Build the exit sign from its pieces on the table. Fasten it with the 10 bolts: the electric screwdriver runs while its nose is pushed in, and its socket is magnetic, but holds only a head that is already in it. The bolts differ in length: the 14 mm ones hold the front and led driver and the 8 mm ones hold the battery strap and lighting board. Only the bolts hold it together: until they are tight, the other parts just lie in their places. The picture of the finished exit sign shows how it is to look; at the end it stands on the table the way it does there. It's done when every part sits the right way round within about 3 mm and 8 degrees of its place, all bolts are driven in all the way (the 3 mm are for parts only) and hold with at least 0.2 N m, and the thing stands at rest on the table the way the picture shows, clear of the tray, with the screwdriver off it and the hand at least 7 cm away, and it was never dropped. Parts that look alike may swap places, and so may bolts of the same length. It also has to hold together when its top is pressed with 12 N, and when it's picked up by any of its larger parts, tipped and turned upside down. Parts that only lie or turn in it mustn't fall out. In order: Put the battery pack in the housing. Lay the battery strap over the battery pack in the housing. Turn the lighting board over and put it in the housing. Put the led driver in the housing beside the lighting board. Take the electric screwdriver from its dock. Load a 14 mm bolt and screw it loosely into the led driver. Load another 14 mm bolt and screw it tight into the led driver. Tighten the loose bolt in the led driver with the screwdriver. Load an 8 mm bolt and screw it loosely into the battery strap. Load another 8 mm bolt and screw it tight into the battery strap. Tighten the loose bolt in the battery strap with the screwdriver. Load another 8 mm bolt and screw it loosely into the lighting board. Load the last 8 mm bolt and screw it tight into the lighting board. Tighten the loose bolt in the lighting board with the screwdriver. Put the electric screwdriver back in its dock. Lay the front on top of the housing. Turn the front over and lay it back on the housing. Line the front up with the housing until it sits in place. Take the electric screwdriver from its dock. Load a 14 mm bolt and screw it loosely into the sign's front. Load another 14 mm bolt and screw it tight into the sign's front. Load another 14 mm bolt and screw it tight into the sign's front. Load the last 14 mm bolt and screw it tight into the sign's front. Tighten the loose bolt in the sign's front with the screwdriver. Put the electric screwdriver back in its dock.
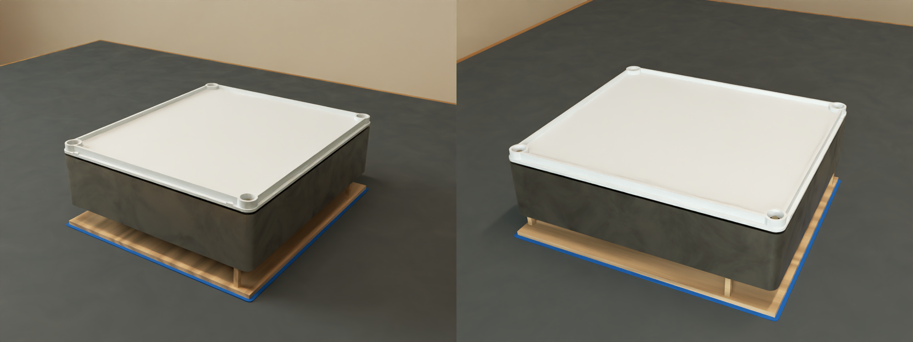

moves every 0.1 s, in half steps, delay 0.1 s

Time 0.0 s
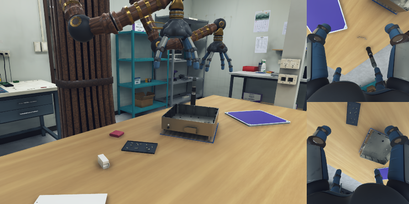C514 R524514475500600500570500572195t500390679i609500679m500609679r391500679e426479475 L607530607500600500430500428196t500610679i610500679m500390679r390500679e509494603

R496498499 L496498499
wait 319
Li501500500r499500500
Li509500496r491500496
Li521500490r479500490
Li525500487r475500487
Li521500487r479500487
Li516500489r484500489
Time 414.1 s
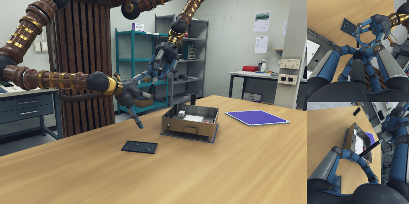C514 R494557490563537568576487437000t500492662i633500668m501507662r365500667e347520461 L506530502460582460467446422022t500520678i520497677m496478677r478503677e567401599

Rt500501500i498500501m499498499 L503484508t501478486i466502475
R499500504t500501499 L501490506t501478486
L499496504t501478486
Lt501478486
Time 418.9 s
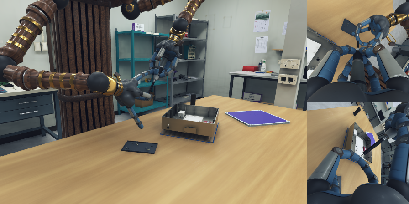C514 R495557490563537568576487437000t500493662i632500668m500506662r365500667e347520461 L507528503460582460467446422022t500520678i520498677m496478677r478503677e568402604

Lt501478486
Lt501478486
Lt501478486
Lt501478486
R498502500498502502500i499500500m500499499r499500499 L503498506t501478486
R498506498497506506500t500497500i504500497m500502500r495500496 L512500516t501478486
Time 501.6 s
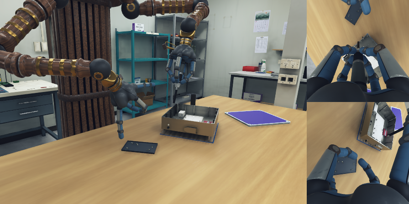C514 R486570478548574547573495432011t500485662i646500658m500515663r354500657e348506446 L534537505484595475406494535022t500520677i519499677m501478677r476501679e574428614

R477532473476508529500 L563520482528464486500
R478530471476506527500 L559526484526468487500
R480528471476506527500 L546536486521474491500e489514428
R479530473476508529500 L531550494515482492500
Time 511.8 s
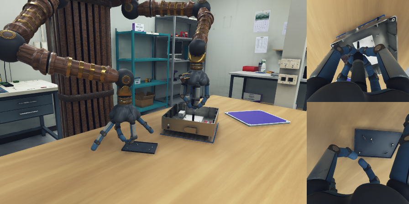C514 R472599459500600500563500423011t500485662i646500658m500515663r354500657e375498435 L554567502501600500400501499022t500520677i519499677m501478677r476501679e571440588

L496498501
hold
L496498499m495533476
L498498502
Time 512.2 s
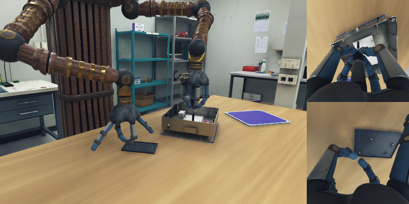C514 R472599459500600500563500423011t500485662i646500658m500515663r354500657e375498435 L553567502501600500400501499022t500520677i519499677m501478677r476500679e571440588

L500498502
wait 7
Lr539498472
hold
hold
hold
hold
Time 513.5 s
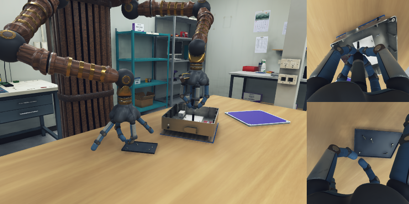C514 R472599459500600500563500423011t500485662i646500658m500515663r354500657e375498435 L553567502501600500400501499022t500520677i519499677m501478677r476500679e571440588

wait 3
L500500502
L500502502
L498504502
L498508502
L500512502
L500514502i470499479
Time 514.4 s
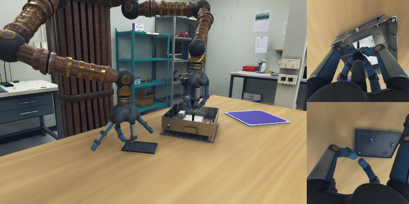C514 R472599459500600500563500423011t500485662i646500658m500515663r354500657e375498435 L553568501501600500400501499022t500520677i519499677m501478677r476500679e571440587

L500514502r538498472
L499514504m495533477
L499510504
L499506504
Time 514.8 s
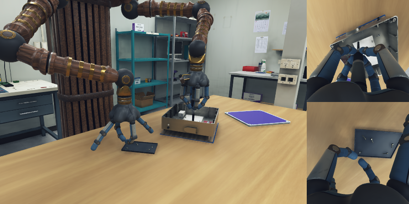C514 R472599459500600500563500423011t500485662i646500658m500515663r354500657e375498435 L554568501501600501400501499022t500520677i519499677m501479677r476501679e571441587

L497500504
L497492504
L497486504r539498472e499490494
L500482502
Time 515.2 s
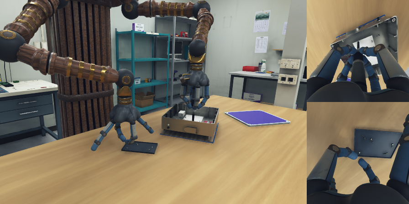C514 R472599459500600500563500423011t500485662i646500658m500515663r354500657e375498435 L554567501501600501400501499022t500520677i519499677m501478677r476501679e571441588

L500474500i470500479
L498476502
L497484504
hold
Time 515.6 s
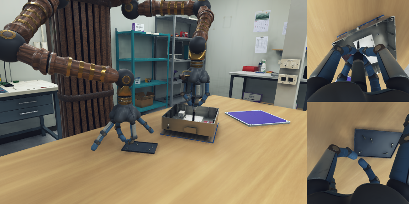C514 R472599459500600500563500423011t500485662i646500658m500515663r354500657e375498435 L554564501501600500400501499022t500520677i519499677m501478677r476501679e571437588

hold
hold
hold
hold
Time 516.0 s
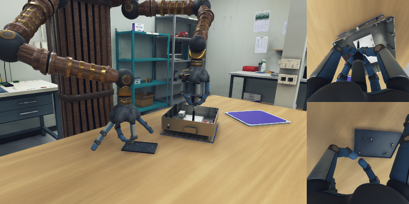C514 R472599459500600500563500423011t500485662i646500658m500515663r354500657e375498435 L554563502501600500400501499022t500520677i519499677m501478677r476501679e571437589

Lr539498471
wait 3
Lt499479487
Lt499479487
Lt499479487
Lt499479487
Lt499479487
Lt499479487i471500479
Lt499479487
Lt499479487
Lt499479487
Lt499479487
Lt499479487
Lt499479487
Lt499479487
Lt499479487
Lt499479487
Lt499479487
Lt499479487
Lt499479487
Lt499479487
Lt499479487
Lt499479487
Lt499479487
Lt499479487
Lt499479487
Lt499479487i471500480
Lt499479487r539497471
Lt499479487
Lt499479487
Lt499479487
Lt499479487
Lt499479487
Lt499479487
Lt499479487
Lt499479487
Lt499479487
Lt499479487
Lt499479487
Lt499479487
Lt499479487
R500502502 Lt499479487
R500506500 Lt499479487
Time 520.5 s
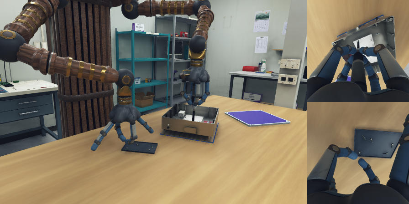C514 R472599459500600500563500423011t500485662i646500658m500515663r354500657e375498435 L554563502501600500400501499022t500520677i519499677m501478677r476500679e571437588

R502512500 Lt499479487
R504520501 Lt499479487
R506524503500502500500 Lt499479487
R505522505 Lt499479487r539498471
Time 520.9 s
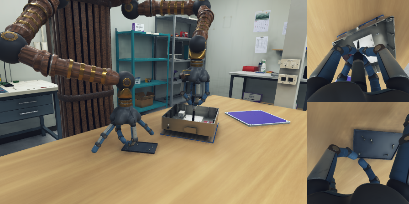C514 R473602459500600500563500423011t500485662i646500658m500515663r354500657e376499436 L554563502501600500400501499022t500520677i519499677m501478677r476500679e571437588

R503516504e514504504 Lt499479487
R500510502 Lt499479487
R498504500 Lt499479487
Lt499479487
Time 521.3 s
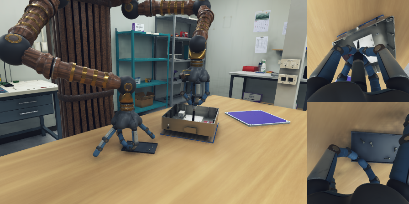C514 R474606459500600500563500422011t500485662i646500658m500515663r354500657e378501437 L554563502501600500400501499022t500520677i519499677m501478677r476501679e571437588

R498502502t500503500m500497500 Lt499479487
Rt500505500m500496500 Lt499479487
R498502502m500496500 Lt499479487
Rt500505500m500496500 Lt499479487
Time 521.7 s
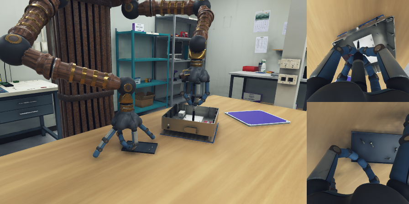C514 R474607459500600500563500422004t500488663i646500658m500512662r354500657e378501437 L554563502501600500400501499022t500520677i519499677m501478677r476501679e571437588

Rt500504500m500496500 Lt499479487
Rt500500499m500499499r500500501 Lt499479487
Rt500500498i495500504m500497497r503500503 Lt499479487
R498498500i492500506r506500505 Lt499479487
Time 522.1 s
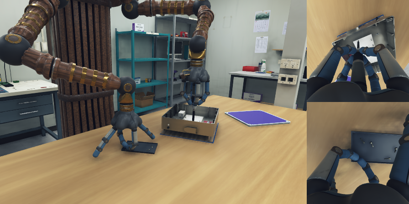C514 R474607459500600500563500422000t500490663i646500658m500510663r354500657e378501437 L554563502501600500400501499022t500520677i519499677m501478677r476501679e571437588

R498494500t500503499i492500506m500497499r507500506 Lt499479487
R500486500i494500505r508500506 Lt499479487
R500482502i495500504r508500506 Lt499479487
R500484502i495500504m500496498r507500505 Lt499479487
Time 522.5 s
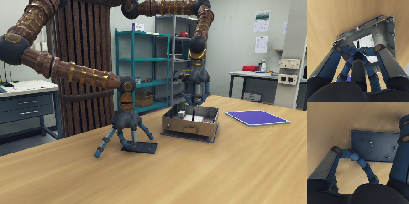C514 R474605459500600500563500422000t500491663i637500665m500510663r362500664e378500437 L554563502501600500400501499022t500520677i519499677m501478677r476501679e571437588

R500490502i495500504m500496497r505500504 Lt499479487m496534476
Ri496500503 Lt499479487
Rr502500501 Lt499479487
Lt499479487r540498471
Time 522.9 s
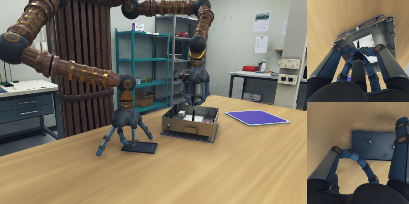C514 R474604459500600500563500422000t500491663i632500669m500510663r368500669e377500437 L554563502501600500400501499022t500520677i519499677m501478677r476501679e571437588

Lt499479486
Lt499479487
Lt499479487r539498471
Lt499479487
Lt499479487
Lt499479486
Lt499479486
Lt499479486
Lt499479487r540498471
Lt499479487i472499480
Lt499479487
Lt499479487r539498471
Lt499479487
Lt499479487r540498470
Lt499479487
Lt499479487
Lt499479487r539498471
Lt499479487
Lt499479487
Lt499479487r540498470
Lt499479487
Lt499479487
Lt499479487r539498471
Lt499479487
Lt499479487
Lt499479487i472500481m495534476r540498470
R494498501500504500500 Lt499479487
R484496500500510500500 Lt499479487
R466498498500522500500 Lt499479487r539498471
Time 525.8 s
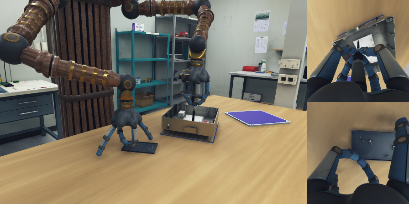C514 R473604459500600500562500421000t500491663i631500669m500510663r369500669e377500437 L554563502501600500400501499022t500520677i519499677m501478677r476501679e571437588

R446500493500536500500 Lt499479487
R435500491500546500500e433516519 Lt499479487
R431502491500548500500 Lt499479487
R440508494500542500500 Lt499479487
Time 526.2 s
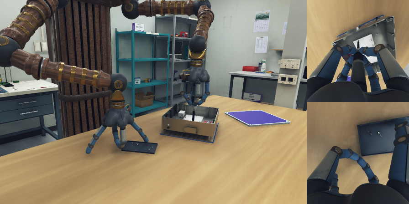C514 R463604457500600500540500408000t500491663i631500669m500510663r369500669e365503440 L554563502501600500400501499022t500520677i519499677m501478677r476501679e571437589

R458514495500530500500 Lt499479487
R476516495500518502500 Lt499479487r540498470
R492514499498508502500 Lt499479487
R498510502 Lt499479487r540498471
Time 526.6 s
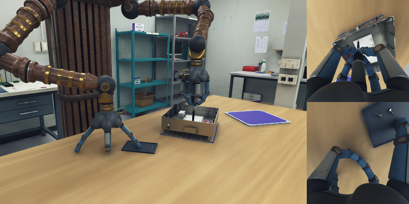C514 R454606456500600501517501401000t500491663i632499669m500510663r369500669e354507445 L554563502501600500400501499022t500520677i519499677m501478677r476501679e571437588

R498508502 Lt499479487r539498471
Rr501500501 Lt499479487
Lt499479487
R498508500 Lt499479487r540498470
Lt499479487
Lt499479487
Lt499479487r539498471
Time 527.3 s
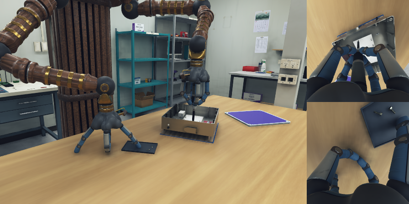C514 R453607456501600500516500401000t500491663i633498668m500510663r368500669e353507446 L554563502501600500400501499022t500520677i519499677m501478677r476501679e571437588

Lt499479487
Rt500501499i499501501m500498499 Lt499479487
Rt500499500i500500501m500501500r501500500 Lt499479487r540498470
Rr500501500 Lt499479487
Rt500498500i501500499m500502500r499500500 Lt499479487
R498506502t500497500i499500500m500503500r500500501 Lt499479487r539498471
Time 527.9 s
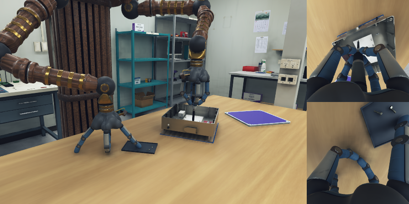C514 R453607455501600500516500401001t500490663i635498667m500511663r368500668e353507446 L554563502501600500400501499022t500520677i519499677m501478677r476501679e571437588

Rt500496500i499500501m500504500r501500500 Lt499479487
R498506502500500502500i498501501m500504500r500500499 Lt499479487
Rt500498500i500501500 Lt499479487r540498470
Ri499501500r501500501 Lt499479487
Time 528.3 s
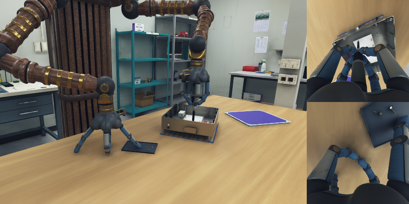C514 R453607456501600500516500401009t500486663i634498667m500515663r367500667e353507446 L554563502501600500400501499022t500520677i519499677m501478677r476501679e571437588

Ri500501499r502500502 Lt499479487
Ri499501500 Lt499479487r539498471
R496502499i500501499r503500502 Lt499479487
R496496497500498502500i499501500 Lt499479487
R496490497500496502500i499501499r503500502 Lt499479487r540498470
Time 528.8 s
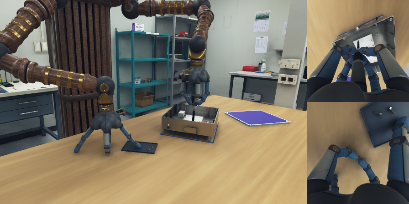C514 R453607455501600500516500401011t500485663i633498668m500515663r368500668e353507446 L554563502501600500400501499022t500520677i519499677m501478677r476501679e571437588

R498486500500488502500i502500497e515482480 Lt499479487
R500484502500476502500t500501500i509500491m500499500r493500495 Lt499479487
R502484502500464502500t500501499i515501488m500498499r485500489 Lt499479487r539498471
R502486502500454502500t500504497i509501494m500494496r489500492 Lt499479487
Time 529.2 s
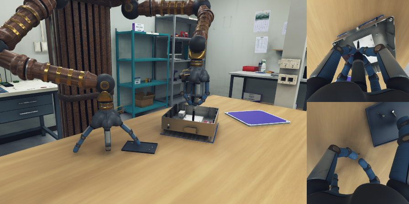C514 R453604455500600500529500404010t500486663i636499664m500515663r366500667e354503442 L554563501501600500400501499022t500520677i519499677m501478677r476501679e571437588

R502490502500444500500t500507495i501501501m500490493r502500501 Lt499479487
R502494500500440500500t500507495i494500505m500490492r508500506 Lt499479487r540498470
R502494500500438500500t500505497i492500506m500493495r508500506e533454464 Lt499479487
R502496500500436500500t500496504i505500495m500505505r491500493 Lt499479487
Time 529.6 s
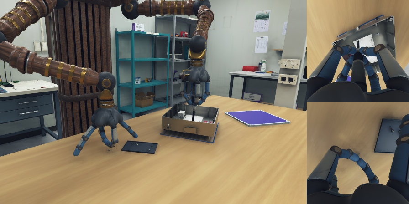C514 R454602455500600499567500425000t500491659i639500664m500507657r364500666e358495436 L554563502501600500400501499022t500520677i519499677m501478677r476501679e571437588

R502494500502438500500 Lt499479487r539498471
R502494500502438500500 Lt499479487
R502496500500438500500e538456473 Lt499479487
R502498502500438500500m500501501 Lt499479487r540498470
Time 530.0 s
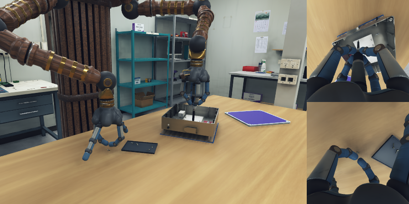C514 R455602455500600500594500466005t500488663i645500658m500512662r355500658e364485429 L554563502501600500400501499022t500520677i519499677m501478677r476501679e571437588

R502496502500436500500 Lt499479487
R502496500500436500500 Lt499479487
R502496500500438500500e541456483 Lt499479487r539498471
R500496500502438500500 Lt499479487
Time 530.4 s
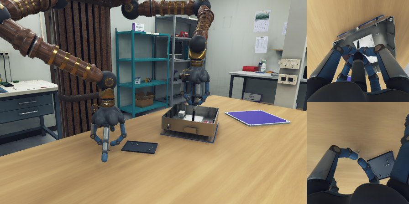C514 R455601455500600500599500515006t500487663i646500657m500512663r354500658e372476424 L554563502501600500400501499022t500520677i519499677m501478677r476501679e571437589

R500496500500438500500 Lt499479487
R502496500500438500500 Lt499479487r540498470
R504494501500438500500e517490496 Lt499479487
R502496500500438500500 Lt499479487
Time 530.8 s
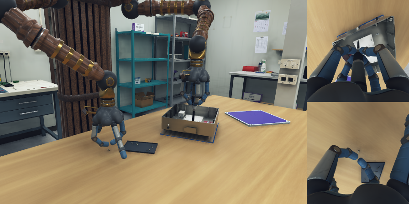C514 R456601454500600500580500560006t500487663i646500657m500512663r354500658e379467421 L554563502501600500400501499022t500520677i519499677m501478677r476501679e571437588

R500498500500440500500e508500499 Lt499479487r539498471
R502496498500442500500e506502501 Lt499479487
R500498502500454500500 Lt499479487
R500496500500470500500e508498499 Lt499479487r540498470
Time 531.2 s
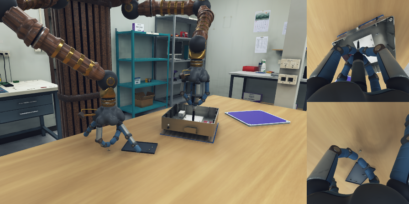C514 R456600454500600500546500589006t500487663i646500657m500512663r354500658e380466421 L554563502501600500400501499022t500520677i519499677m501478677r476501679e571437589

R500498502500484500500e498510502 Lt499479487
R500498502500494500500 Lt499479487
L498496502t499479487r539498471
Lt499479487
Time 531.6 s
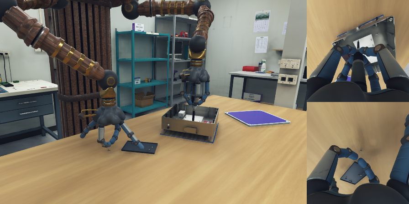C514 R456600454500600500536500593006t500487663i646500657m500512663r354500658e380466421 L554563502501600500400501499022t500520677i519499677m501478677r476501679e571437589

Lt499479487
Lt499479487r540498470
Lt499479487
Lt499479487
Lt499479487r539498471
Lt499479487
Lt499479487
Lt499479487i473499481r540498470
R497502504500498500500 Lt499479487
R497506506500494500500 Lt499479487
R497512506500486500500e505514505 Lt499479487r539498471
R495518507498478500500e495528509 Lt499479487
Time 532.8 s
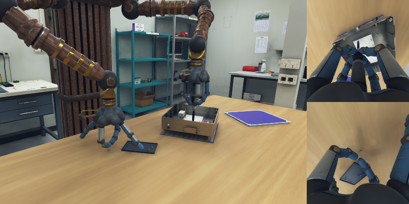C514 R456601454500600500534500594006t500487663i646500657m500512663r354500658e381466421 L554563502501600500400501499022t500520677i519499677m501478677r476501679e571437589

R493522509498476500500e492532511 Lt499479487
R493522509500478500500 Lt499479487r540498470
R493518505500484500500 Lt499479487
R497512504500490500500 Lt499479487
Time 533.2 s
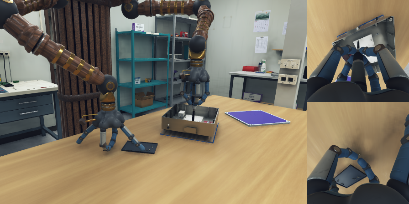C514 R455606456500600500517500598006t500487663i646500657m500512663r354500658e380471422 L554563502501600500400501499022t500520677i519499677m501478677r476501679e571437588

R500508502 Lt499479487r539498471
R498504502 Lt499479487
Rr498500498 Lt499479487
Lt499479487r540498470
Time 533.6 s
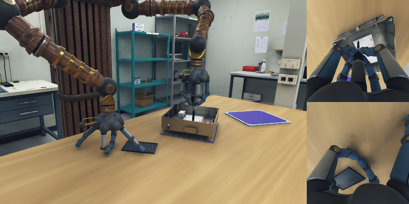C514 R455608456500600500513500599006t500487663i646500657m500512663r354500657e380472423 L554563502501600500400501499022t500520677i519499677m501478677r476501679e571437588

R500500502 Lt499479487
Lt499479487
Lt499479487
Lt499479487r539498471
R500500502 Lt499479487
R502500502t500503500m500497500r501500500 Lt499479487
Rt500505500m500495500 Lt499479487r540498470
Lt499479487
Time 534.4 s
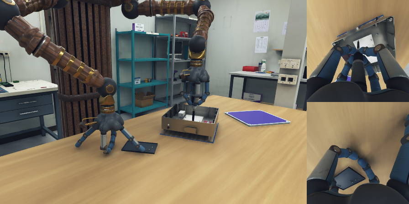C514 R455608456500600500513500599004t500488663i646500657m500512663r354500657e380472423 L554563502501600500400501499022t500520677i519499677m501478677r476501679e571437588

Rt500500499m500499500 Lt499479487i473500482
Rt500502498i498500502m500496497r500501500 Lt499479487
R498500502i496500504r503500502 Lt499479487
R498496502i495500505r504500504 Lt499479487
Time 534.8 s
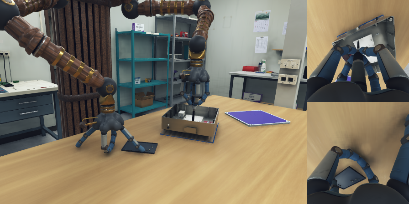C514 R455608456501600500513500599000t500491662i645500658m500508663r356500659e380472423 L554563502501600500400501499022t500520677i519499677m501478677r476501679e571437588

R498490502i493500506r505500504 Lt499479487
R498488502i492500506 Lt499479487
R498486502r503500502 Lt499479487
R498488502i494500504r505500504 Lt499479487
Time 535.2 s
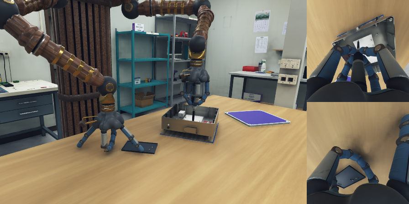C514 R455606456500600500513500599000t500492662i638500664m500508662r361500663e380471422 L554563502501600500400501499022t500520677i519499677m501478677r476501679e571437588

Ri495500503r506500504 Lt499479487
R500496502i496500503 Lt499479487
Rr502500501 Lt499479487
Rr502500501 Lt499479487
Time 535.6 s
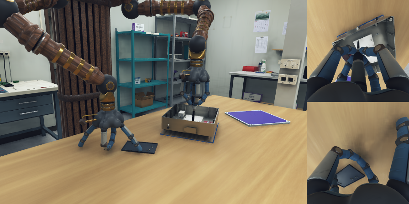C514 R455605456500600500513500599000t500492662i632500668m500508662r367500668e380470422 L554563502501600500400501499022t500520677i519499677m501478677r476501679e571437588

Lt499479487
Lt499479487
Lt499479487
Lt499479487
R498502502 Lt499479487
R500506502 Lt499479487
R500508502 Lt499479487
